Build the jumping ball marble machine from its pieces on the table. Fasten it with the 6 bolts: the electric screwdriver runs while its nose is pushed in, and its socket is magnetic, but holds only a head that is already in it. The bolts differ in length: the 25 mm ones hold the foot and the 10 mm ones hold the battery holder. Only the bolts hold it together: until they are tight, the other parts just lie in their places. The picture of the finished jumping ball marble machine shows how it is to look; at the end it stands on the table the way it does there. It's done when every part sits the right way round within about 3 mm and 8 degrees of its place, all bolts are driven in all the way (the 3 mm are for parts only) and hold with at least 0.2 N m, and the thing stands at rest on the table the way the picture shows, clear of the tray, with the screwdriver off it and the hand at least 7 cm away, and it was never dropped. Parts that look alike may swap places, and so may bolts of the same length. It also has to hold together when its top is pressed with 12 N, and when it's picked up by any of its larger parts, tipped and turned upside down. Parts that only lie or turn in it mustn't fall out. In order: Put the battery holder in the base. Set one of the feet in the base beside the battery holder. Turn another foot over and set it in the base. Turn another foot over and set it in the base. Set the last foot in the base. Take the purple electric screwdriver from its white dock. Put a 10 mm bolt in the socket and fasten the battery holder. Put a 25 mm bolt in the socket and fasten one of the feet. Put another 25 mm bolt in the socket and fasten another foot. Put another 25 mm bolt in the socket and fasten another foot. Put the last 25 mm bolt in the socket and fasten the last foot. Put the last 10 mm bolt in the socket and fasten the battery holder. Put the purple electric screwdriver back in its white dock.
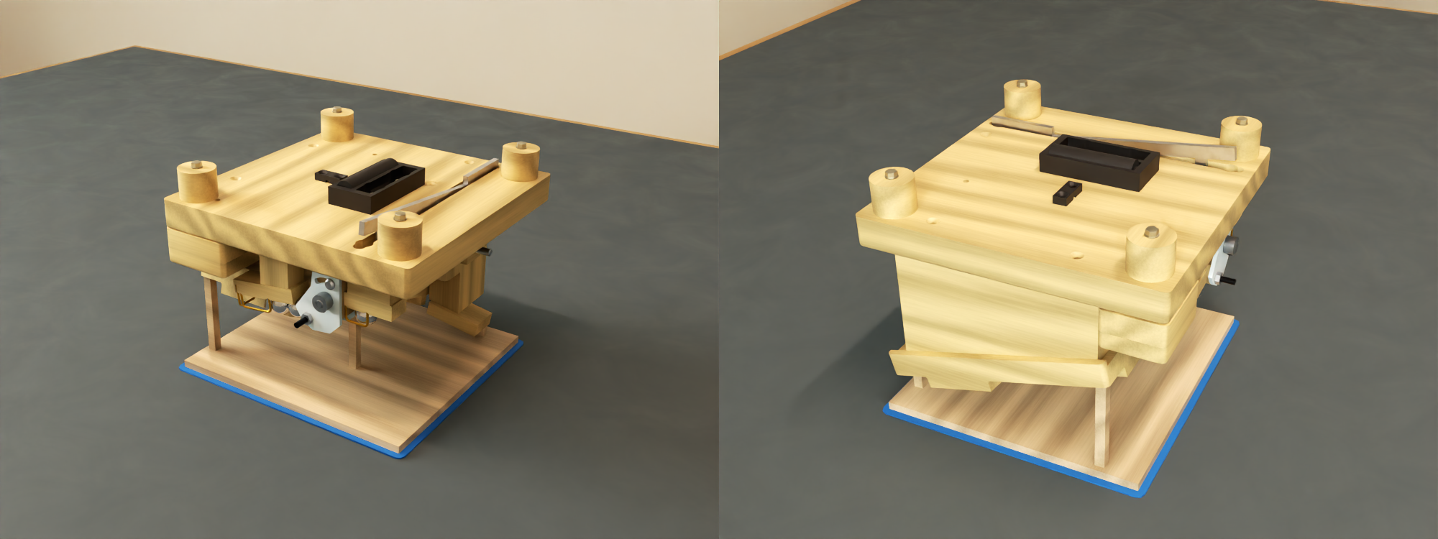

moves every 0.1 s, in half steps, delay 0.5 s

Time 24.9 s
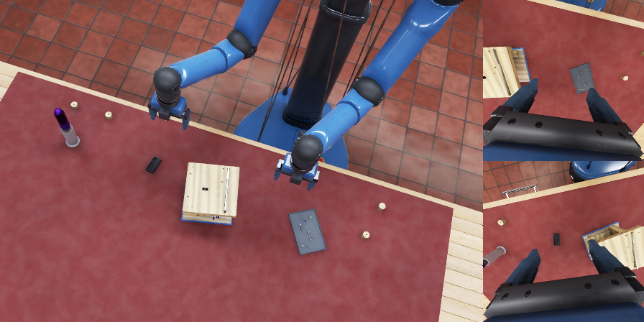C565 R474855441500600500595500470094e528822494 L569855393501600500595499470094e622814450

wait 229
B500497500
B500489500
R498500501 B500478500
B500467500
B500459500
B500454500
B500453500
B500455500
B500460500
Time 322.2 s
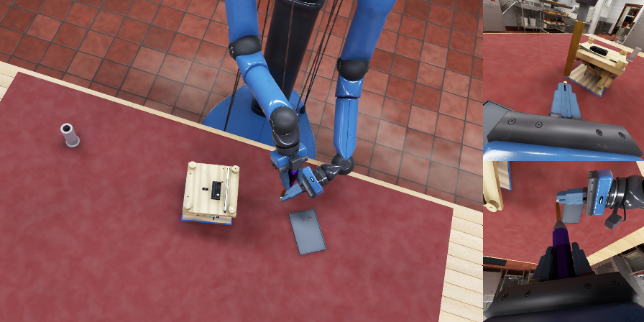C565 R567847387523587456589500546033e530816487 L565890391415529456454500589002e618828483

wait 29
R501498502
R501502502
R502506503
R502510503
R502512503
R502508503
R501504502
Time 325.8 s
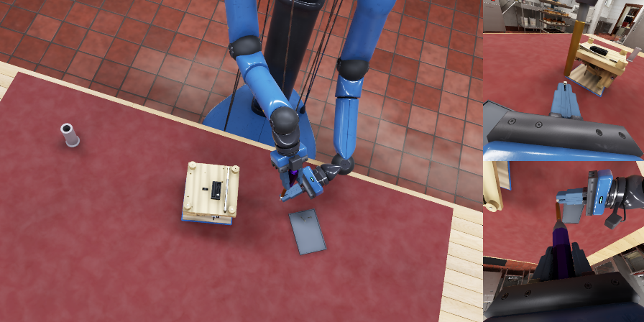C565 R567847387523587456589500546033e530816487 L565890391415529456454500589002e618828483

hold
hold
hold
hold
hold
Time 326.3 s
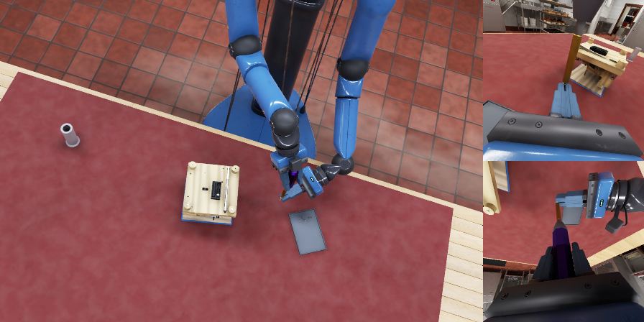C565 R567850388523587456589500546033e530817488 L565890391415529456454500589002e618828483

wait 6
R499500503
R501500502
R498500501
hold
R498500501
R500500500500502500500
R499500498500516500500
R497498499500530500500
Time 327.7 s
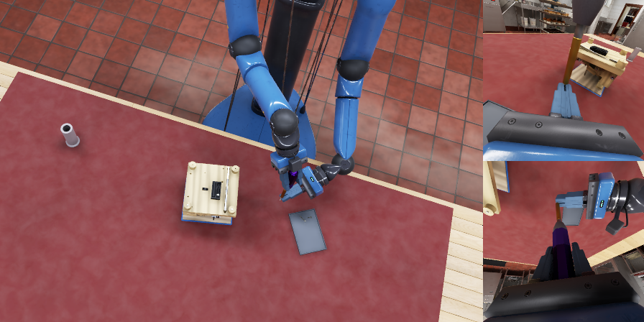C565 R567850388523587456589500546033e530817488 L565890391415529456454500589002e618828483

R497498502500536500500
R496498500499538498500
R496498500500538500500
R496500500500538500500
R496500500500538500500
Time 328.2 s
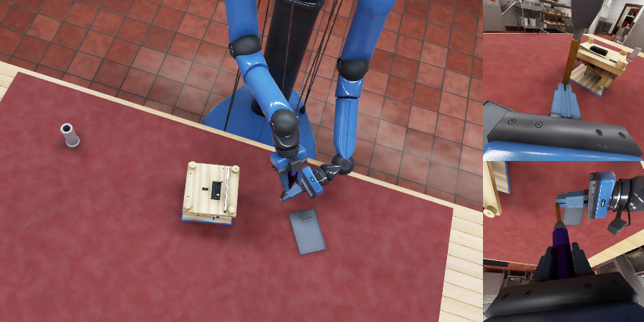C565 R567851387521587455591500541033e530817488 L565890391415529456454500589002e618828483

R496500500500538500500
R497500502499538498500
R497498502499538498500
R497498502501538497500
R497500502501536497500
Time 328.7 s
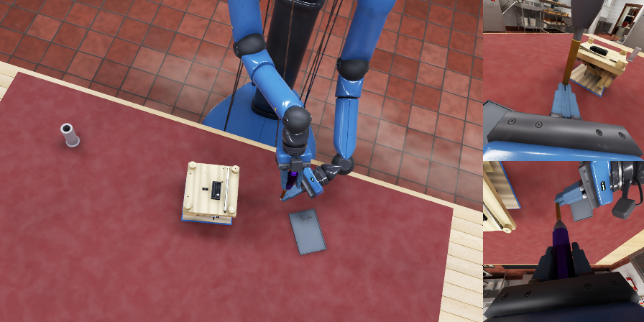C565 R566851387503587450600500506033e534817488 L565890391415529456454500589001e618828483

R498500504501536497500
R498498504499536498500
R499498503499524498500
R501498502501508497500
hold
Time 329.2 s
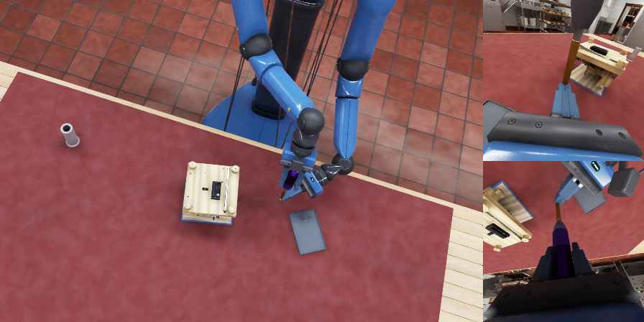C565 R564851387484587452595500469033e538814486 L565890391415529456454500589000e618828483

hold
hold
hold
hold
R501500502
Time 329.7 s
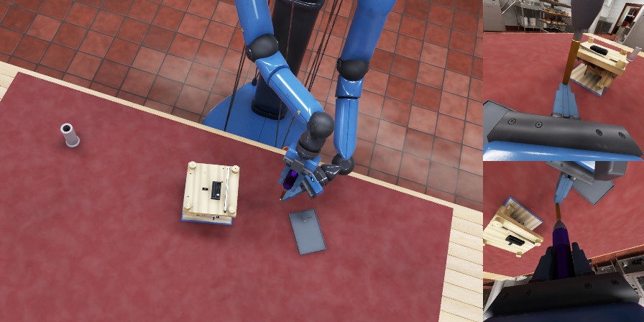C565 R564851388473586457585500447033e542811483 L565890391415529457454500589000e618828483

hold
hold
hold
hold
hold
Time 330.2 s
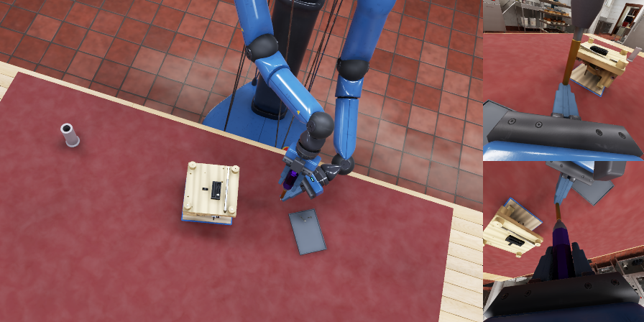C565 R564851388474587458585499447033e541811483 L565890391415529457454500589000e618828482

hold
hold
hold
hold
hold
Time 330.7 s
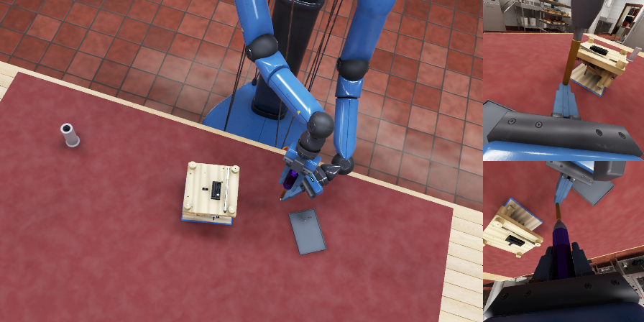C565 R564851388474587458585500447033e542811482 L565890391415529456454500589000e618828483

hold
hold
hold
hold
hold
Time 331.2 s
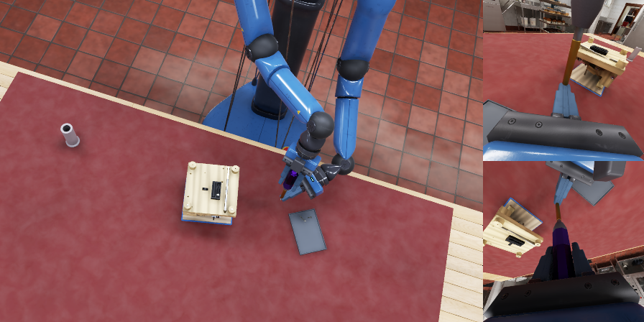C565 R564851388474587458585500447033e542811483 L565890391415529456454500589000e618828483

hold
hold
hold
hold
hold
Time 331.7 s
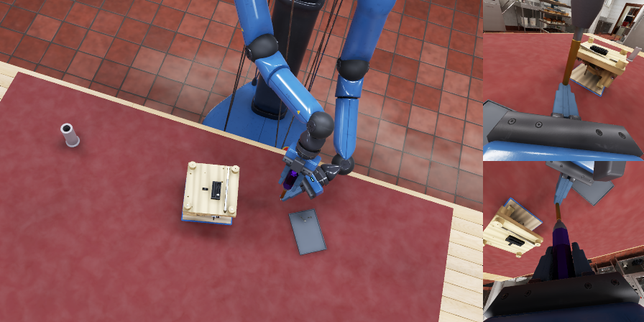C565 R564851388474587457585499447033e541811483 L565890391415530456454500589000e618828483

L500496500500500500514
L498498501500500500513
hold
hold
hold
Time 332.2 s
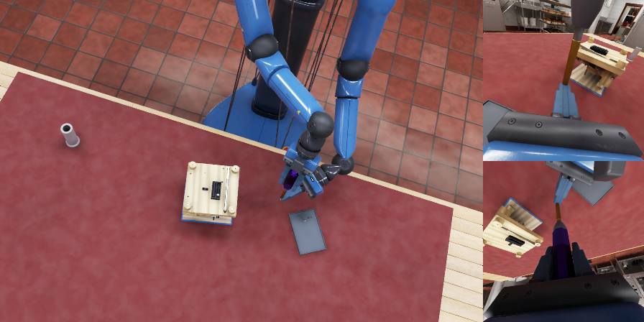C565 R564851388474587458585500447033e542811483 L565890391415529456454500589000e618828483

R495492499 L502498503
R487490494
R473482490 L505498504
R454472485 L507496505
R434466490 L509492504
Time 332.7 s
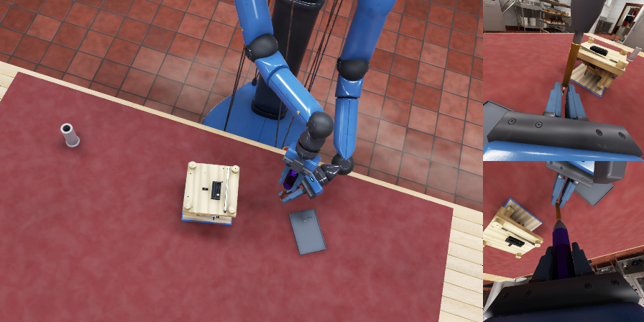C565 R564852388474587458585499447033e541811483 L565890391415530456454500589013e618828483

R416462498 L511488503
R408464509 L511486503
R406468522 L509484504497502499500
R407470531 L508482502489508493500
R410474536 L508484502478516485500
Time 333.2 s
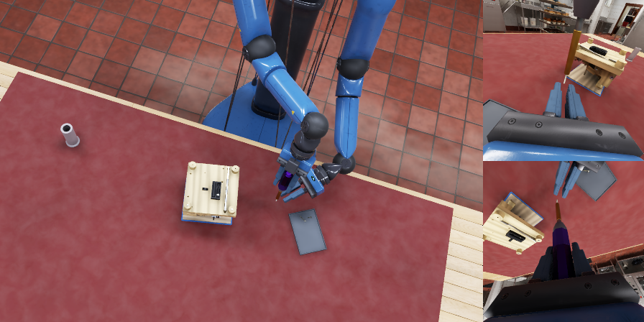C565 R558848385474587458585499447033e539811482 L566890392415529456454500589013e618828484

R412476539 L508484502465526476500
R412478544501502502500 L507484500452536470500
R411480547 L505486501446542467500
R411480549 L505486501443544466500
R413484550 L505486501443546466500
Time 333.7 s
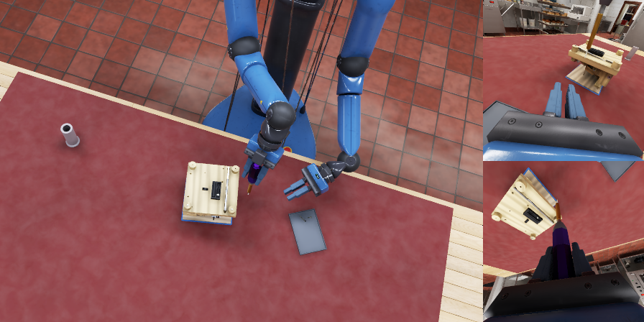C565 R532839389475587458585499447033e528816486 L569886392415530458457504590013e618829486

R415488549 L507486500443548469500
R427498542500502500500 L507488500444548470500
R443508533 L507486500444550470500
R465516520 L507488500445552472500
R489518509 L508488498446552474500
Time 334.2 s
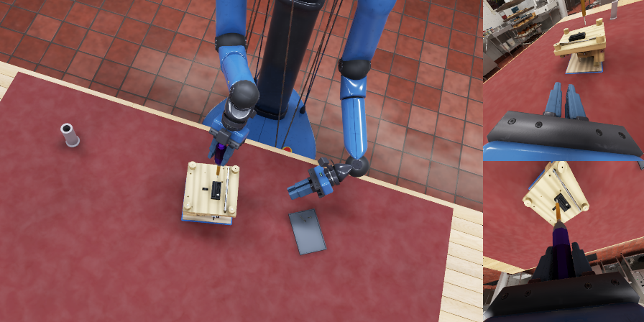C565 R508833401474587458585499447033e518822495 L571882392412539472496552585013e619828482

R499514503 L510486497446554474500
R503506501 L509488499448556474500
L508488498449558476500
R500500500 L509488495451558475503
L510488494452560477500
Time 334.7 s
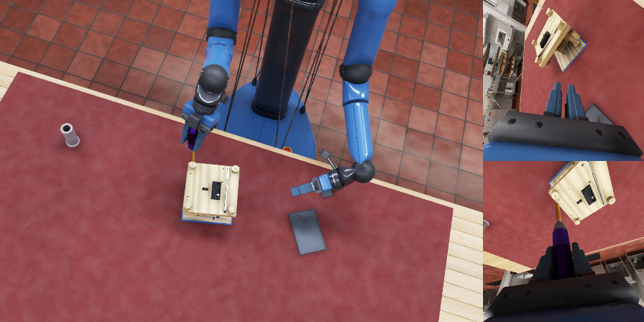C565 R490834411474587458584499446033e512825503 L573879393416553489547581535013e619827476

R501500502 L511490496455562478500
L510490494456564477500
L509490492457566478494
L512490493460568479500
L513490490464568477500
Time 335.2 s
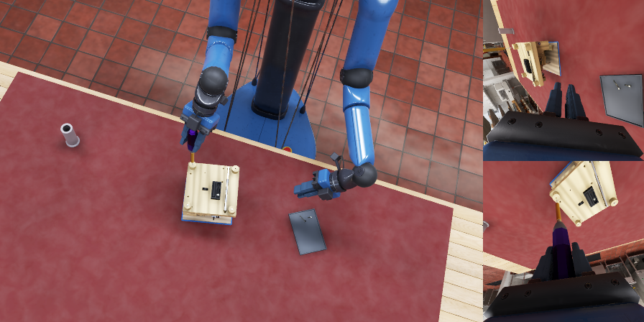C565 R490837411474587458584499446033e512826505 L576875391428570501565567463013e618825470

L515492489466570478500
L515494487469572479500
L515498487473572477500
L514502485475572477500
L515508487480574477500
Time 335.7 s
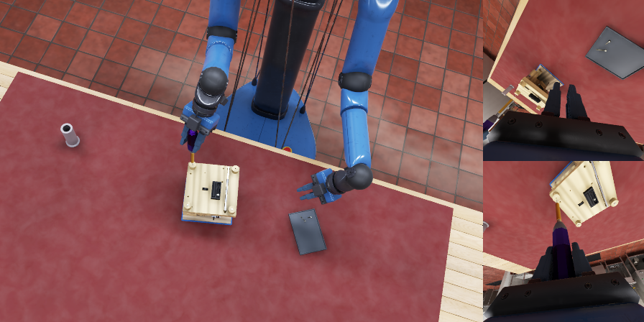C565 R490837411474587458584499446033e512826505 L579873389448585508532528410016e616823464

L515512487483572478500
L513514490486560480503
L510514494491546484503
L507514496494528490503
L503514498498510497495
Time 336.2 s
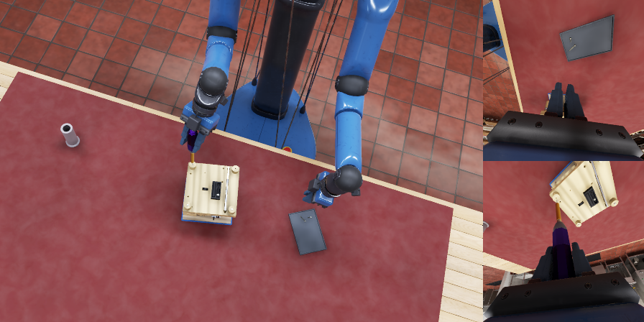C565 R490837411474587458584499446033e512826505 L583872386474596510468501405010e612820458

L502512499500502500500
L502508499
L500506500
L500504500
L500502500
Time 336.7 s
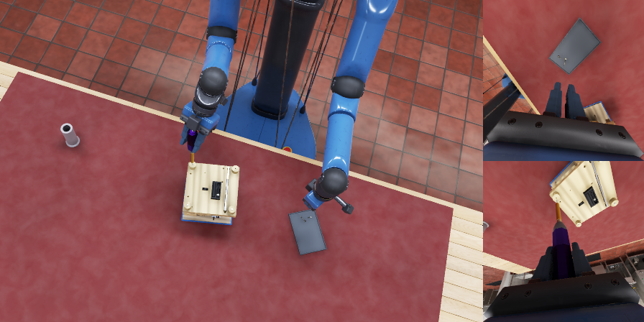C565 R490837411474587458584499446033e512826505 L586876383495600508425501433013e608818456

hold
hold
hold
hold
hold
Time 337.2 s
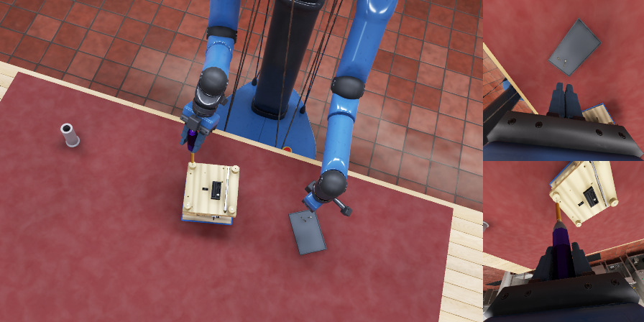C565 R490837411474587458584499446033e512826505 L586878382495600508425501434006e608818456

hold
hold
hold
hold
hold
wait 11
